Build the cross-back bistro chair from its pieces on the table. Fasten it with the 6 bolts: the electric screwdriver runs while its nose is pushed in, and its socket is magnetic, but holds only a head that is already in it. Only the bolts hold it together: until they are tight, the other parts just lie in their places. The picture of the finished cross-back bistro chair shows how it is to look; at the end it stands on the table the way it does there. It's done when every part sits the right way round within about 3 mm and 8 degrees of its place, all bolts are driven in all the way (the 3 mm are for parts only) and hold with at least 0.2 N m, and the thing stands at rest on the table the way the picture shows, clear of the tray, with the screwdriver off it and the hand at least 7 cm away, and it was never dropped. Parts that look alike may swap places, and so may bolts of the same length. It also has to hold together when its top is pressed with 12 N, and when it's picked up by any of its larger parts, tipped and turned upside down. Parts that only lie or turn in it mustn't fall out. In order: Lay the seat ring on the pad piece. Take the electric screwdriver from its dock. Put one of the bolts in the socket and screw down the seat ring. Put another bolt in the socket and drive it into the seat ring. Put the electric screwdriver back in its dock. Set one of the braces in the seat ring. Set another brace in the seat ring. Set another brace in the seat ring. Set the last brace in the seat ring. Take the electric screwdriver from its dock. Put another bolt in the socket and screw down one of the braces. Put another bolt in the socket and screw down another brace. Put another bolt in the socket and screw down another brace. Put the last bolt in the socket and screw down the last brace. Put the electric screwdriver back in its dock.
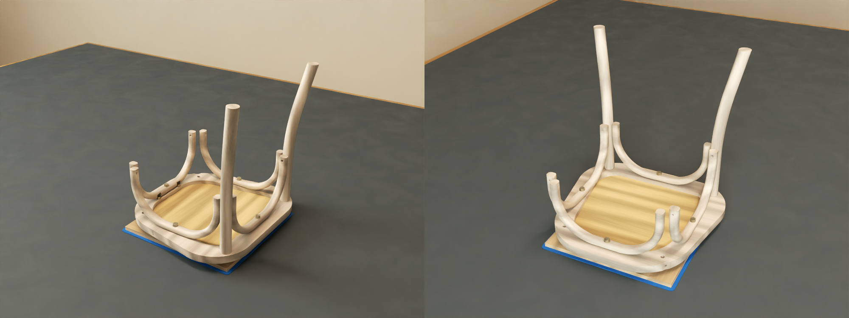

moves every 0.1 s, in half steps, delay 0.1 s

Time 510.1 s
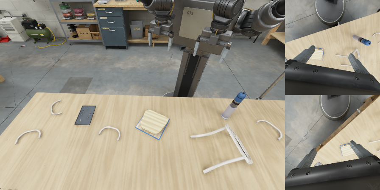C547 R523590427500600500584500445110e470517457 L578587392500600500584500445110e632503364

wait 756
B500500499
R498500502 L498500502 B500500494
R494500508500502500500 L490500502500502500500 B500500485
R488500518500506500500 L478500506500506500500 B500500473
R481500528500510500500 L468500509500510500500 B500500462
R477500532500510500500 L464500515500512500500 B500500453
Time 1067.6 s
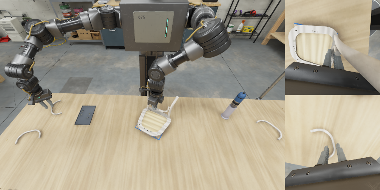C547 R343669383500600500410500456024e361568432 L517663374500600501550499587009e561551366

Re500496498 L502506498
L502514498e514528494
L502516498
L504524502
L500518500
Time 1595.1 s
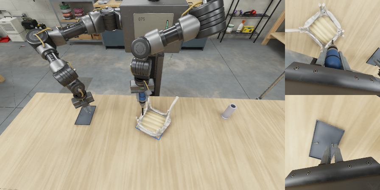C547 R411669375500600500585500553012e372573412 L498633365500600501400500490036e554537371

hold
hold
L502500500
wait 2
L500500500
hold
L500500498
hold
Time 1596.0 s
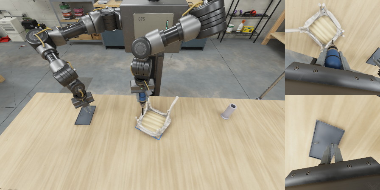C547 R411669375500600500585500553012e372573412 L498633365499600501400499490036e555537371

hold
L500500500
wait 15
L502500500
hold
hold
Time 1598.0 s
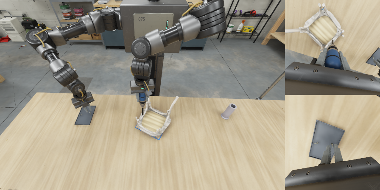C547 R411669375500600500585500553012e372573412 L498633365499600501400499490036e555537371

L504502502
hold
hold
L500502500
hold
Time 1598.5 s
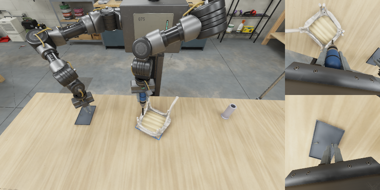C547 R411669375500600500585500553012e372573412 L499633365499600501401499490036e555537371

hold
hold
hold
hold
hold
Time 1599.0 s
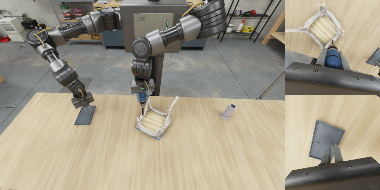C547 R411669375500600500585500553012e372573412 L499633365499600501400499490036e555537371

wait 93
R500504500 L500502500
R498512500 L500504500
R498520500 L498506500
R496526498 L498508500
R498524496 L498510500
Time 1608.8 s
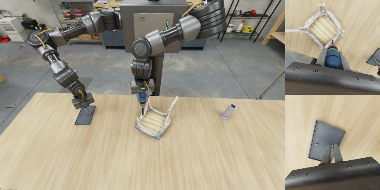C547 R410673375500600500585500553012e372574412 L499633365500600501401500490036e554537371

R498520498 L500512500
R498512500 L500512500
R498510502 L500512500
hold
R500506500
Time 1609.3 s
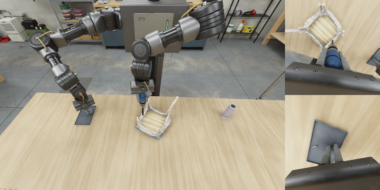C547 R410676375500600500585500553012e372576412 L499634365500600501401500490036e554538371

hold
R502502500500500500495
hold
hold
hold
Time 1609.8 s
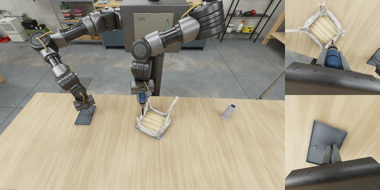C547 R410676375500600500585500553006e372577412 L498634365500600501401500490036e554538371

L500510500
R500500498500500500497
L502512500
hold
R500500498500500500506
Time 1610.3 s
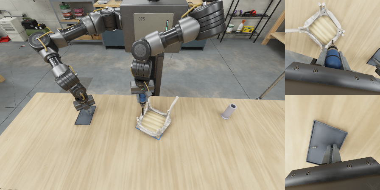C547 R410676375500600500585500553006e372577412 L499634365499600501401499490036e555538371

L500510500500500500500
R498500498
R496500498
R492500498 L500510500
R490500498
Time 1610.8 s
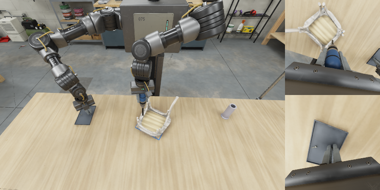C547 R409676375500600500585500553006e372576412 L499634365499600501401499490036e555538371

R490500498500500500514
R494500498500500500505 L500510500
hold
hold
R500500500
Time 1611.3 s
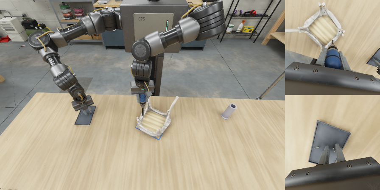C547 R408676375500600500585500553020e372576413 L499635365499600501401499490036e554538371

hold
hold
R500496498
R500492498
R506480492
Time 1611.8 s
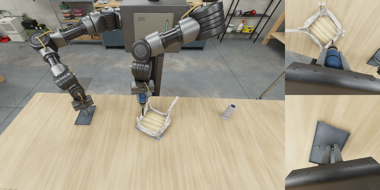C547 R408675375500600500585500553011e371576413 L499635365499600501401499490036e554539371

R510470488 L500510498
R510466482
R508472484502500500500
R504484490 L500508500
R502494494
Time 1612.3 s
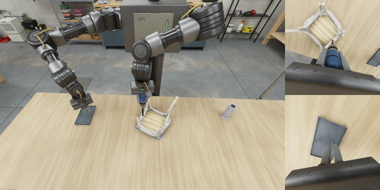C547 R410669372500600500585500553011e372573411 L499635365499600501401499490036e554539371

L500510500
hold
L500512500
hold
hold
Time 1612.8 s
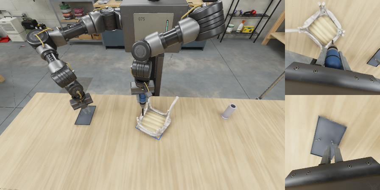C547 R410669372500600500585500553011e373573411 L499635365499600501401500490036e554539371

L500510500
hold
hold
hold
hold
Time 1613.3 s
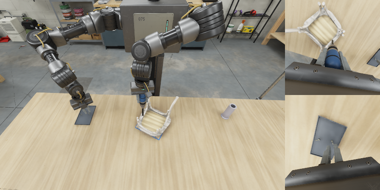C547 R410669372500600500585500553011e373573411 L499635365499600501401500490036e554539371

hold
L500510502
L502510502
hold
L502510500
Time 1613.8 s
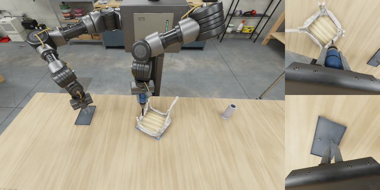C547 R410669372500600500585500553011e373573411 L499635365499600500401499490036e555539371

hold
hold
hold
hold
hold
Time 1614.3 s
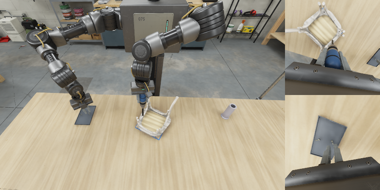C547 R410669372500600500585500553011e373573411 L499635365499600500401499490036e555539371

hold
hold
hold
hold
hold
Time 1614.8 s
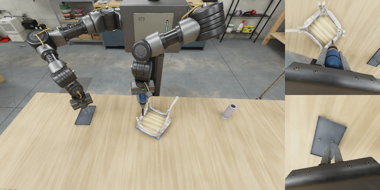C547 R410669372500600500585500553011e373573411 L499635365499600500401499490036e555539371

hold
hold
L502504500
L502472502
L502440502
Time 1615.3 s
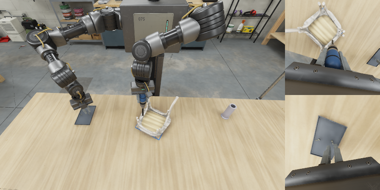C547 R410669372500600500585500553011e373573411 L499634365499600500401499490036e555538371

L502444504
L502468504
hold
L500498498
hold
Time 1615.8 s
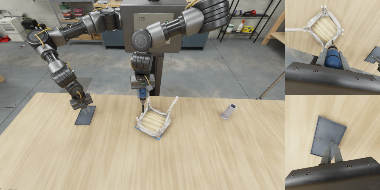C547 R410669372500600500585500553011e373573411 L499627365499600501401499490036e556533372

hold
hold
hold
hold
hold
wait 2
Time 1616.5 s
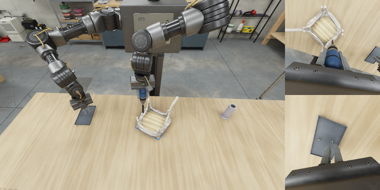C547 R410669372500600500585500553011e373573411 L499627365499600501401499490036e556533372

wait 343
R500506500500498500500
R502514500500496500500
R502524500500494500500
R504526498500494500500
R502524498
